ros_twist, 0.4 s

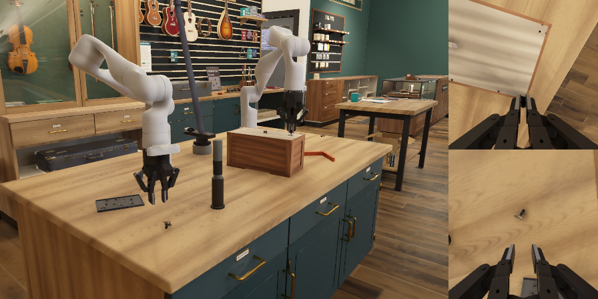R 460 -680 84, 0 0 -100, -34 -94 0, 28. L 540 -45 211, 0 0 -100, 93 38 0, 8. Camera 1226 -1304 464, -62 75 -24, 77 64 1

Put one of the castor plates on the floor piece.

right_twist: {linear: {x: 0.000, y: 0.000, z: 0.000}, angular: {x: 0.00, y: 0.00, z: 0.00}}
right_gripper: {position: 0.028}
left_twist: {linear: {x: 0.004, y: 0.000, z: -0.015}, angular: {x: 0.00, y: 0.00, z: 0.00}}
left_gripper: {position: 0.000}
